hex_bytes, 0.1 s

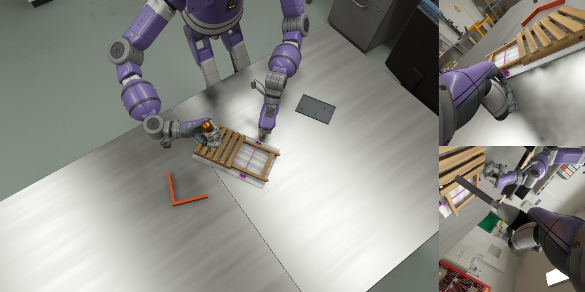R -22 883 452, 74 2 -67, 67 5 74, 0, tips 35 63 103, 20 36 70, 6 35 69, -9 32 63. L 141 1107 624, -5 100 -7, 19 7 98, 0, tips 18 -41 104, 19 -54 106, 7 -45 63, -10 -43 56. Base. Camera 1100, -3 89 45, 100 3 0

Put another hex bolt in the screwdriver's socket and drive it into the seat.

800800800800800800FFF8008008008008008008008008008008008007FB80D7CB80B7FD7E6FFF800800800800800800800800800800800800800800800
